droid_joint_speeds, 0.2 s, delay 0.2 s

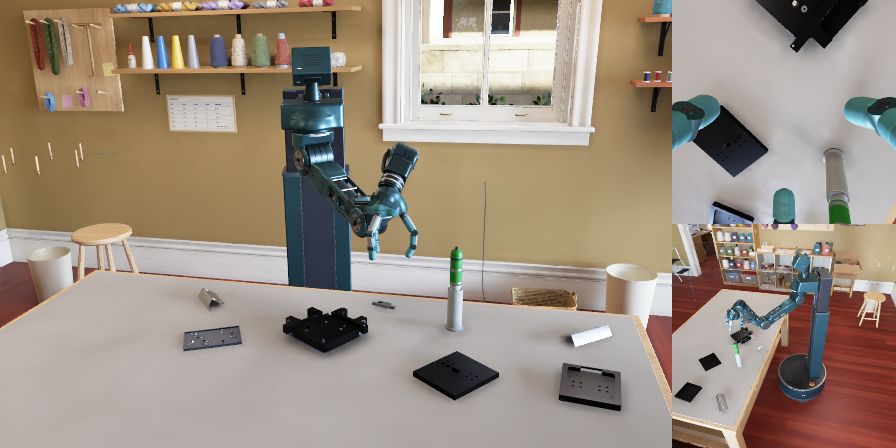R joints -30 62 87 -48 -112 -144, 594 190 999, 18 -4 -98, -78 61 -17, 97, tips 0 -60 153, 49 28 153, -47 27 153. Torso joints 499. Base. Camera 2075 70 1548, -95 0 -30, 1 100 -3

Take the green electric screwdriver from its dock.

[-0.28, 0.32, -0.58, 0.23, -0.03, 0.15, 0.47, 0.000, 0.024, 0.000, 0.004, 0.003, 0.000, 0.011, -0.007, 0.000, 0.000, 0.000, 0.000, 0.00]
